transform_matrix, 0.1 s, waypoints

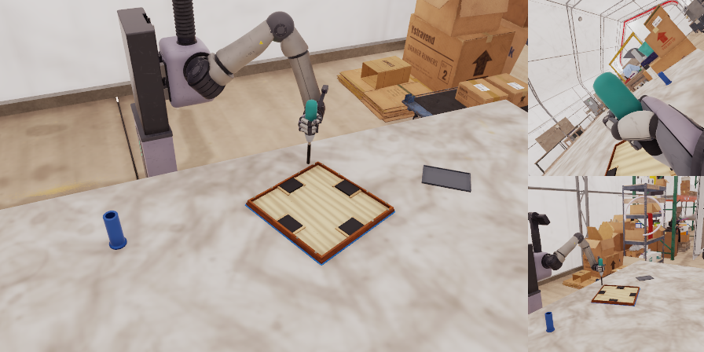R 329 -462 193, 12 -99 12, -99 -10 9, 0, tips 30 50 88, 16 28 64, 5 26 63, -7 23 59. Base. Camera -233 -1495 914, 28 74 -61, 94 -35 0
matrix: 0.074 -0.991 0.115 0.329 0.133 -0.105 -0.986 -0.462 0.988 0.089 0.124 0.193; gripper: 0.000; thumb: 0.030 0.050 0.088; index: 0.016 0.028 0.064; middle: 0.005 0.026 0.063; ring: -0.007 0.023 0.059
base: 0.000 0.000 0.000

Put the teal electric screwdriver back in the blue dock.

matrix: 0.094 -0.996 -0.001 0.277 0.110 0.011 -0.994 -0.470 0.989 0.093 0.111 0.205; thumb: 0.028 0.061 0.082; index: 0.016 0.037 0.043; middle: 0.004 0.040 0.047; ring: -0.008 0.035 0.042
base: -0.001 0.000 0.000
